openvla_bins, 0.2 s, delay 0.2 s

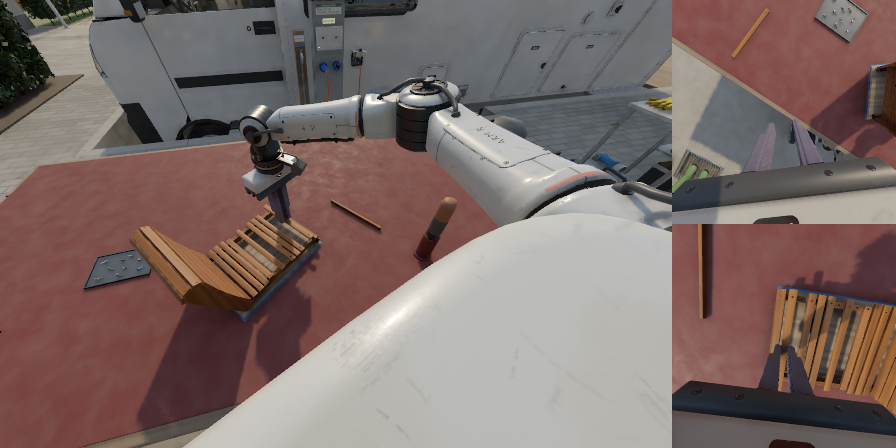R -148 -23 636, 0 65 76, -62 60 -51, 12. L -484 207 190, 0 65 76, 57 -63 53, 32. Base. Head -35 50. Camera 536, 0 -64 -77

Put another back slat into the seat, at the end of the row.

128 132 131 128 128 128 17 128 128 128 128 128 128 65 128 128 128 128 128
